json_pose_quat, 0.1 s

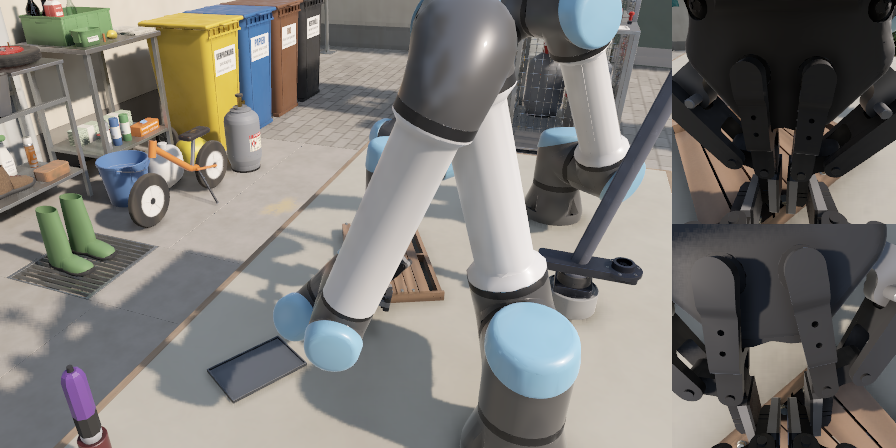R 359 129 812, 2 1 -100, 96 -28 1, 5. L 363 147 807, -18 -92 -34, -98 19 0, 31. Camera 72 1046 1454, 34 -82 -47, -93 -38 -2
{"right": {"position": [0.359, 0.129, 0.812], "rotation": [0.000, 0.801, 0.599, 0.011], "gripper": 0.005}, "left": {"position": [0.363, 0.147, 0.807], "rotation": [0.442, 0.519, -0.634, 0.365], "gripper": 0.031}}

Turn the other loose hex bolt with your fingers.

{"right": {"position": [0.356, 0.125, 0.792], "rotation": [0.001, 0.801, 0.599, 0.005], "gripper": 0.000}, "left": {"rotation": [0.443, 0.521, -0.632, 0.364], "gripper": 0.000}}
